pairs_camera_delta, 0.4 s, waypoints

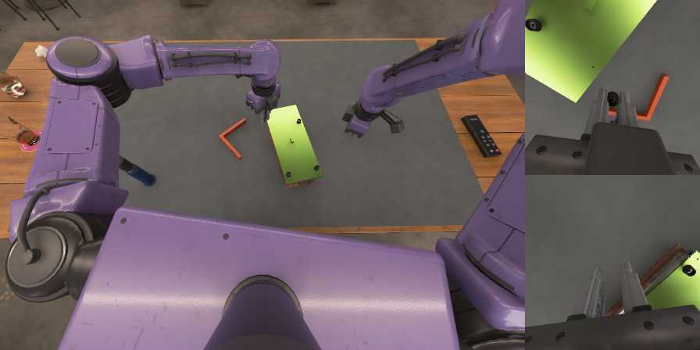R 280 -126 635, 0 36 93, -48 82 -32, 25. L 2 -195 648, -1 37 93, -75 62 -25, 15. Base. Camera 678, 0 -36 -93

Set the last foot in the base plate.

R: position x=+0 y=+0 z=+0 | L: position x=+36 y=+8 z=+51 rotation rx=+0.6 ry=+0.5 rz=-0.2 grip=-15 | base forward=+0 left=+0 turn_left=+0.0
